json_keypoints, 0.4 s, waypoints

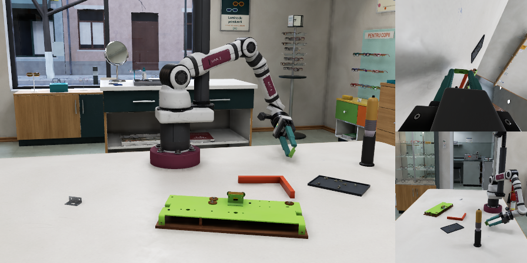R 71 391 46, 88 -14 -45, 47 17 87, 35. Camera 1318 -231 385, -95 22 -20, 23 97 1
{"arm": {"points": [-35.0, 407.1, 99.5, 58.2, 386.0, 21.9, 83.7, 395.5, 69.3]}}

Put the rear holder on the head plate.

{"arm": {"points": [-29.8, 414.0, 110.3, 67.4, 395.8, 41.5, 75.8, 388.7, 58.2]}}
